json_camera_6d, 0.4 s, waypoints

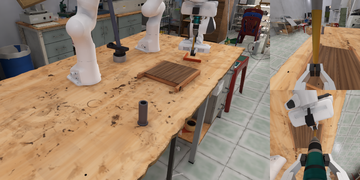R 366 -406 1173, 0 87 49, 81 29 -52, 35. L 369 -246 1270, -36 54 -76, -93 -19 31, 2. Camera 560, 0 -87 -50
{"right": {"position": [0.366, -0.406, 1.173], "rotation": [0.591, -0.393, 0.704, 0.807, 0.289, -0.515], "gripper": 0.035}, "left": {"position": [0.369, -0.246, 1.270], "rotation": [-0.031, -0.818, -0.575, -0.931, -0.185, 0.314], "gripper": 0.002}}

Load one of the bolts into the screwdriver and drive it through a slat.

{"right": {"position": [0.366, -0.407, 1.173], "rotation": [0.591, -0.393, 0.705, 0.807, 0.289, -0.516], "gripper": 0.000}, "left": {"position": [0.372, -0.250, 1.269], "rotation": [-0.032, -0.818, -0.574, -0.931, -0.185, 0.315], "gripper": 0.003}}
